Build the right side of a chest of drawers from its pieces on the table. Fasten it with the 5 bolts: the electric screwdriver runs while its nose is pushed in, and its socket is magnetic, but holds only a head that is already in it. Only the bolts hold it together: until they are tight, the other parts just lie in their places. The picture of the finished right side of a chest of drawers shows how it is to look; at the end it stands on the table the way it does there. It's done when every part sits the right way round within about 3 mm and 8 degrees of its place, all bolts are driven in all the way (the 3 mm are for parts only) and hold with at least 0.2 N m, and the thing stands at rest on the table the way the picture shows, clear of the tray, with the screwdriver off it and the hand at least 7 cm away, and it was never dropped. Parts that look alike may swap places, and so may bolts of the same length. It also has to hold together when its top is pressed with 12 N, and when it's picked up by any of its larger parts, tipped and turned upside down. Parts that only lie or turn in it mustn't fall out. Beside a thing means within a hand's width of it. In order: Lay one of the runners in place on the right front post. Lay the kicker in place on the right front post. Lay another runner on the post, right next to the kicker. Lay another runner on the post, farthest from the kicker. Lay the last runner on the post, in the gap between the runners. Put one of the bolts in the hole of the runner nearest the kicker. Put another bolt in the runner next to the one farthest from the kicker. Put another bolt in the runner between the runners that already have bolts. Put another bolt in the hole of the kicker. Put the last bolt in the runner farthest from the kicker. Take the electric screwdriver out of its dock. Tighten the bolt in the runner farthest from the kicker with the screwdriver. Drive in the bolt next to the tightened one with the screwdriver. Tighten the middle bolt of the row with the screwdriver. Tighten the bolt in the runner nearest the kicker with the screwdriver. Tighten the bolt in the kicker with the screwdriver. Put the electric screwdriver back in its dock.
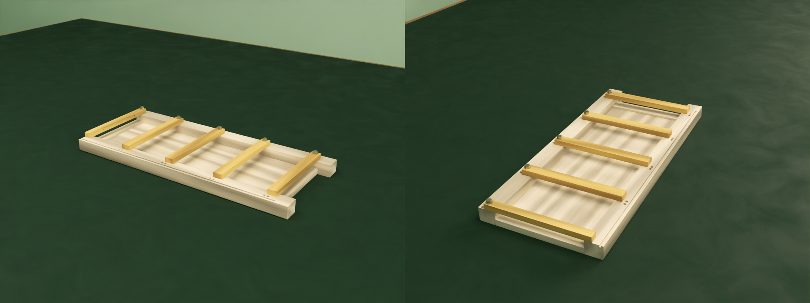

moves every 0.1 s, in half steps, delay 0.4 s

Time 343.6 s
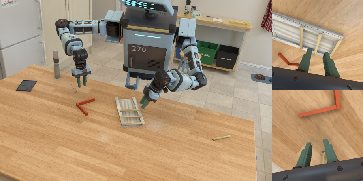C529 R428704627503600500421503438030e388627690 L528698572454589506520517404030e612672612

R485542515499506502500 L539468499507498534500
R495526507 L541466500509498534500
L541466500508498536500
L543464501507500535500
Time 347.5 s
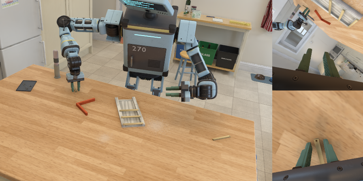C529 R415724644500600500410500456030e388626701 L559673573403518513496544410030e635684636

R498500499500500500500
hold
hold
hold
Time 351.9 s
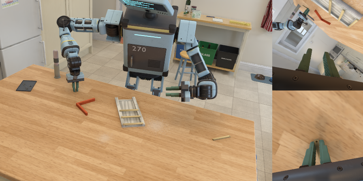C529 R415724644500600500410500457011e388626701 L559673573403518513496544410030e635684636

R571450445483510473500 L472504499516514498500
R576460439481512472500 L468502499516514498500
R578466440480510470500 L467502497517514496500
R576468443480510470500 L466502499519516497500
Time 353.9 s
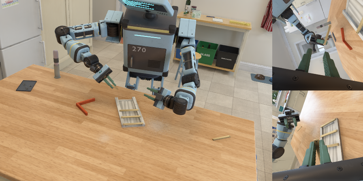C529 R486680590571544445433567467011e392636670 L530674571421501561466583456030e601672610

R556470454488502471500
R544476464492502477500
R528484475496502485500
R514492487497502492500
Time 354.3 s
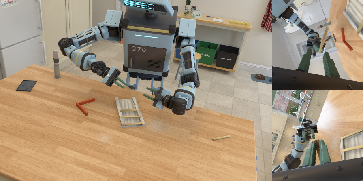C529 R502672578578519440451578462011e401654660 L530674571421501562466583456030e600672610

hold
hold
hold
hold
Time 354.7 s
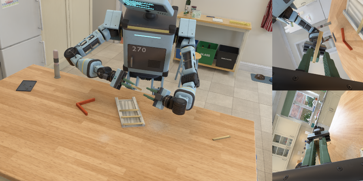C529 R512667570579502439465583457011e411665654 L530674571421501562466583456030e600672610

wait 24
L497500503
L486500513
L475500522502502501500e500510511
L469500526
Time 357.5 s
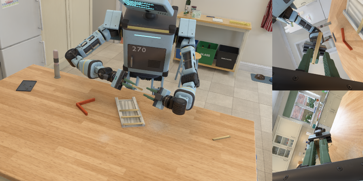C529 R513666569579500438466583457011e412667654 L530674571421501562466583456030e600672610

L470500524
L476502520
L483500514
L486502512
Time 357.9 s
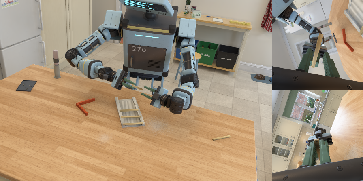C529 R513666569579500438466583457011e412667654 L526674574422500562466584457030e600674611

L490500509
L493500506
hold
L497500501
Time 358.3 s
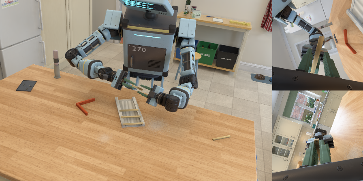C529 R513666569579500438466583457011e412667654 L521674579422500562466584457030e599677614

L500500500499500502470
L500500500
hold
hold
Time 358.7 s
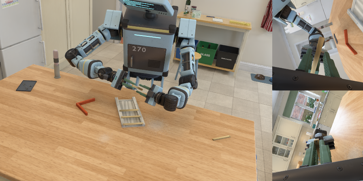C529 R513666569579500438466583457011e412667654 L520674580422500562466584457030e599677614

hold
hold
hold
hold
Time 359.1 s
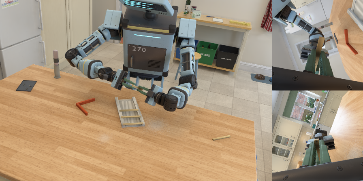C529 R513666569579500438466583457011e412666654 L520674580422499562465583457011e598677614

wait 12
R500500500500500500519
hold
hold
hold
hold
hold
R494500504
R480502516
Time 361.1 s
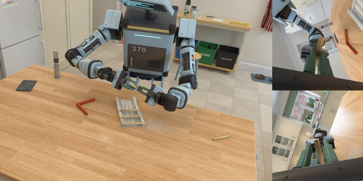C529 R513666569579500438466583457030e412667654 L520674580422499562465583457011e598677614

R460504528504500506500 L500502500499500497500
R442508540512498514500 L503506503494500493500
R432512543516498520500 L503512508489500489500
R435514540519500526500 L498520519484500482500
R442516534522500529500 L493526527479500478500
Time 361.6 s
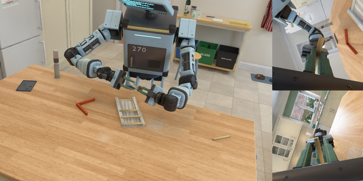C529 R510667572579501438465583457030e411666656 L520674580422500562465583457011e598677614

R446516529522500529500e469406517 L490528535478500475500
R447514527522500529500 L486530538476500475500
R447514527524500530500 L484530539476500475500
R449514528524498530500 L484532539477502473500
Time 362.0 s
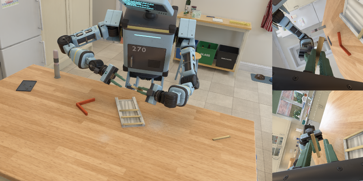C529 R494670581576525440449581469030e396642664 L520679583423518561476581447011e603678615

R448516530524498530500 L486530538475502472500
R447516527522500529500 L487528536474500474500
R447514527522500529500 L487528536477500473500
R447512527524500530500 L487528536477502473500
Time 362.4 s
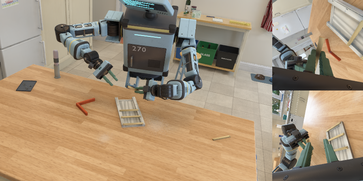C529 R483672586569548446434573481030e392631668 L517685591428540557490575435011e606678616

R445514527524500530500 L487528536477502473500
R443514526522500529500 L489528537477502473500
R444512528522500529500 L489526537477502473500
R444512528522500529500 L487524536477502473500
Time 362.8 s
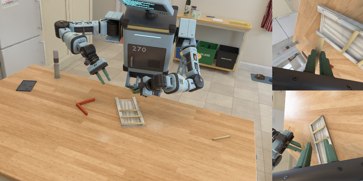C529 R472676593556571456419559493030e390626673 L513691599439564548504562422011e608678616

R444510528522500529500 L487526536477502473500
R444510528524500530500 L489526537477502473500
R444510530524500530500 L489524537477504473500
R444510528522500529500e502488490 L490524535477504473500e453484487
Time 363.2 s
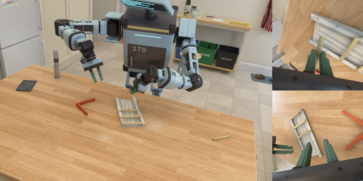C529 R459678599538588470408540501030e390624675 L511697607456582535514545412011e605676614

R447508527521500526500 L490526535478502471500
R453506523518500523500 L490530533479502474500
R464506517514500519500 L489538530480502476500
R477504512510500513500 L492542525483502480500e458488497
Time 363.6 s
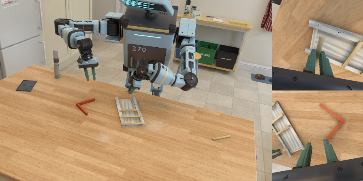C529 R445681606514598489401515507030e390621673 L508704617478596518520522405011e594673611

L495540517488500486500e473482493
L498534510494500493500
L500526504
L501520503501500498500
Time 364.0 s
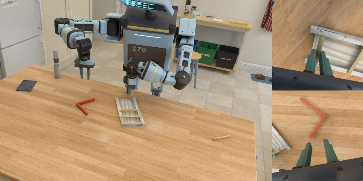C529 R438682610502600499400502508030e391621672 L506711623494600505521506402011e585672611

L500514500
L498508499
hold
hold
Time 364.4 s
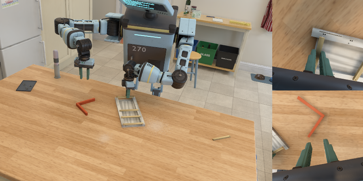C529 R437682611500600500400500508030e391621672 L505718624500600500521500402011e581671611

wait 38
L502500501
L502498501
L502500501
L500504500
L500506500
L500506500
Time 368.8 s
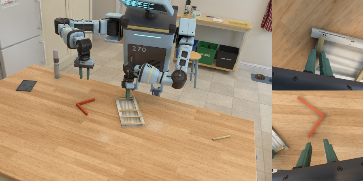C529 R437682611500600500400500508030e391621672 L505719624500600501521501402011e581671611

L500506500
L500506500
L500504500
hold
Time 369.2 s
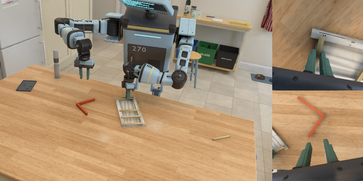C529 R437682611500600500400500508030e391621672 L505720624500600501521501402011e582672611

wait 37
L500504500500500500519
hold
hold
hold
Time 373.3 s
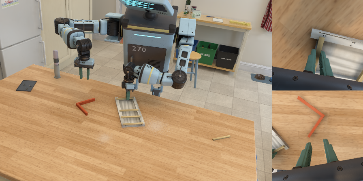C529 R437682611500600500400500508030e391621672 L505720624500600501521501402011e582672612

hold
hold
hold
hold
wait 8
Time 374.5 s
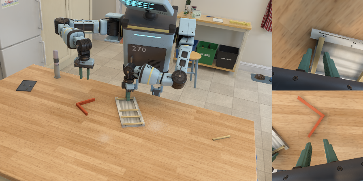C529 R437682611500600500400500508030e391621672 L505721624500600501521500402030e582672612

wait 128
L500498500
L503484497
L511464494
L533454479
L555454458
L575468447500498500500
L586482441500496500500
L589494440501496498500e593478490
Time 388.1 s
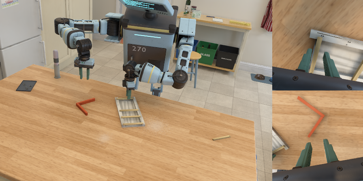C529 R437682611500600500400500508030e391621672 L507716623500600501521501402030e582671611

L589498440
L587498439500498500500
L589500438500496500500
L590502436
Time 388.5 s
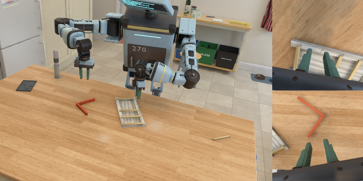C529 R437682611500600500400500508030e391621672 L527710610500600501523501403030e604665606

L589500438500496500500
L589498438
L588500437
L589498438499496497500
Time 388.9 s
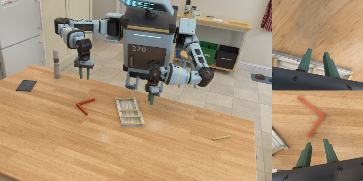C529 R437682611500600500400500508030e391621672 L544709598500600501525501403030e618662607

L590498441e553470518
L589498440500496500500
L589498438
L589498438500498500500
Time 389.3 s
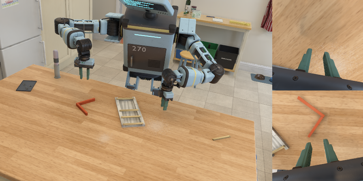C529 R437682611500600500400500508030e391621672 L564709584500600501527501404030e634657611

L589500440500496500500
L587500439
L588498437498498499500
L587498439498496499500
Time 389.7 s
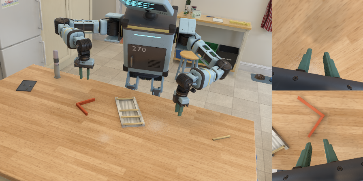C529 R437682611500600500400500508030e391621672 L584709571500600501530501404030e645651616

L589500440
L589504440500498500500e496486490
L587510439498496499500
L581524443
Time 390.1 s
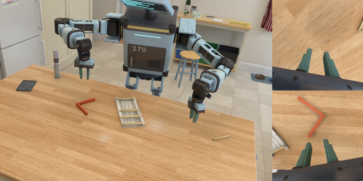C529 R437682611500600500400500508030e391621672 L604708557500600500532501405030e650648618

L567540455
L543546470501498498500
L522544485
L507528494
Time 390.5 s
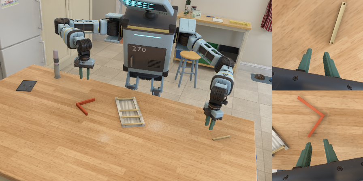C529 R437682611500600500400500508030e391621672 L623710544500600500534500406030e649646616

L501510498498500499500
hold
hold
hold
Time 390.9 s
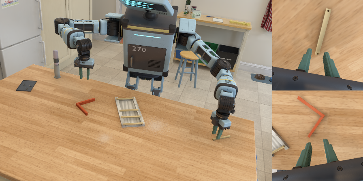C529 R437682611500600500400500508030e391621672 L632719538500600501535501406030e642648612

hold
hold
hold
hold
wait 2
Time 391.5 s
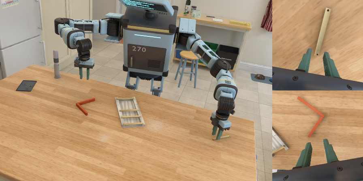C529 R437682611500600500400500508030e391621672 L632720538500600500535500406030e642649613

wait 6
L500504500
L500512500
L499520502
L500520500
L500516500
L500510500
L500506500
hold
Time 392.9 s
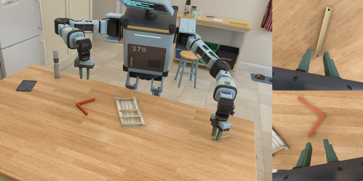C529 R437682611500600500400500508030e391621672 L631722538500600500535500406030e641650612

hold
L500500500500500500470
hold
hold
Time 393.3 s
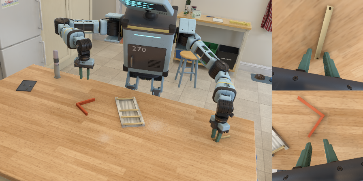C529 R437682611500600500400500508030e391621672 L631724538500600500535500406030e640651612

hold
hold
hold
hold
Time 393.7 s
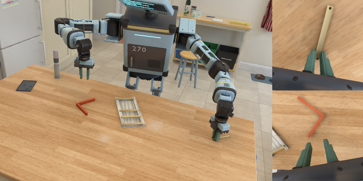C529 R437682611500600500400500508030e391621672 L631724538500600500535500406011e640651612

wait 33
R508500497499496497500 L497488501
R518500493499492493500 L495468502501500503500
R533498488497486488500 L484446506501504509500
R546498483495478481500 L468432515503506519500
R557498479494474478500 L453432519503508528500e529478513
R560498478492474477500 L442446523504510532500
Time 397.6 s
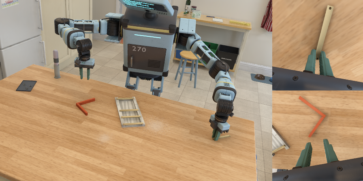C529 R438682610502600499400502505030e391621672 L631723538500600500535500406011e640651612

R560498478490474476500e507500479 L439458526503510534500
R561496478490474476500 L439464526504510536500
R559494479489474476500 L440468524501510538500
R560496478487474475500 L438466524501510538500
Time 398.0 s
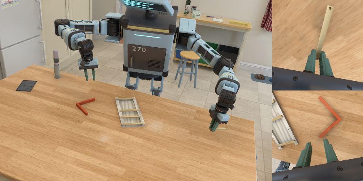C529 R449681606516599497402516489030e392622668 L623709541485599502530506405011e646646615

R560498478486476477500 L437468525502510536500e505506513
R560498478485476478500 L439468526500510535500
R560496476483476478500 L440466524498508536500
R560496478483478478500 L441470525500508537500
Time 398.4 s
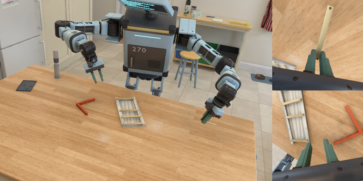C529 R463681601535594495411531467030e394623663 L610701547459591505520514403011e650647618

R560494478482478477500 L442464523498508536500
R558494477480478476500 L440464524498508536500
R560492478480478476500 L440464524498506536500
R557492479479480478500 L442464523498506536500e502518512
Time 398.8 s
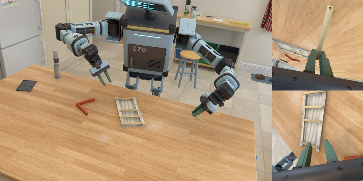C529 R478680596553584493427541446030e397626656 L594692553434575509507518402011e652651622

R560494478477482477500 L442464523495506537500
R558496477477482477500e518526477 L446464525496504535500
R558494477474482478500 L443462526496504535500
R558494477474484478500 L443462526495504537500
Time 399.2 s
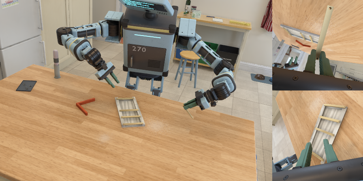C529 R489679591567574491443543430030e399631653 L583685558419557511498517401011e652654624

R557494479474486478500 L443464526495504537500
R556492480474488478500 L446462525495502537500
R556492480472488479500 L446462525495502537500
R555494478472488479500 L447464523495502537500e475536509
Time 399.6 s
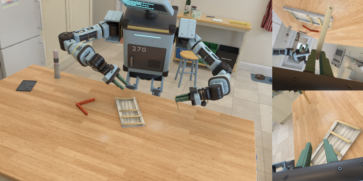C529 R502677586580560489461537416030e404637647 L570677563407534513491511401011e652659627

R554494475472490479500 L449464522494500534500
R556494476470490479500 L452466521496500531500
R554492480472492479500e544550488 L462472517497500527500
R550494480474494480500 L474480511498500519500
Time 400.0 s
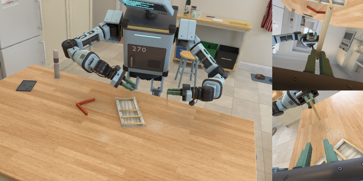C529 R515676582589544487475524406030e410647643 L558669569401507514487504401011e647668630

R539496484478496484500 L486490507498498510500
R529498488485498489500
R517496492490500493500
L500500500
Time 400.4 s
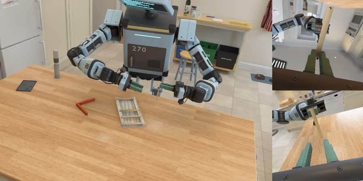C529 R527674577596526487485506401030e420659640 L549662573402486514486498401011e641676631

hold
hold
L500500500
hold
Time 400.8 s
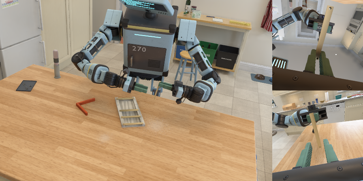C529 R532674574597517486486497401030e427666639 L547661573402483513487497401011e640677632

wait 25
R511500500
R525502498500498500500
R537506494e524500480
R544508495
R539506495
